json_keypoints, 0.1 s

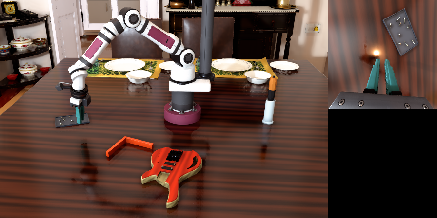R 176 -422 826, -29 -15 -95, -94 25 25, 12. Camera 1430 4 1467, -90 -6 -42, -6 100 -1
{"arm": {"points": [210.3, -403.9, 939.2, 190.7, -425.7, 821.7, 160.6, -417.7, 829.6]}}

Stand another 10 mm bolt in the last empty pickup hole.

{"arm": {"points": [168.9, -449.6, 936.8, 154.1, -462.4, 817.3, 123.8, -454.7, 824.5]}}
